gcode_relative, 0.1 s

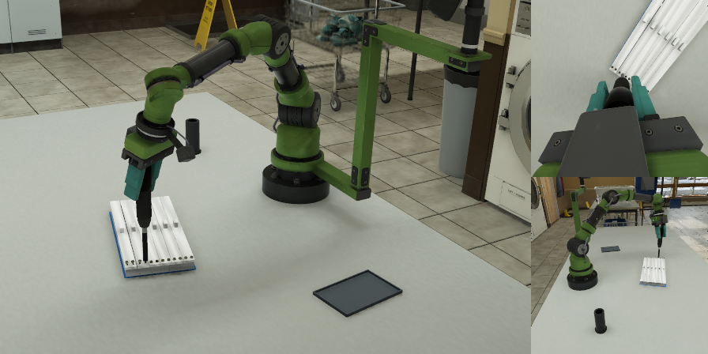R 490 209 948, 14 -26 -96, -86 -50 1, 36. Camera 950 1445 1538, -47 -79 -40, -87 50 3

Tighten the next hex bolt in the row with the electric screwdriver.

G91 G1 X0.0 Y0.0 Z0.0 A0.0 B0.0 C0.0 S0.0
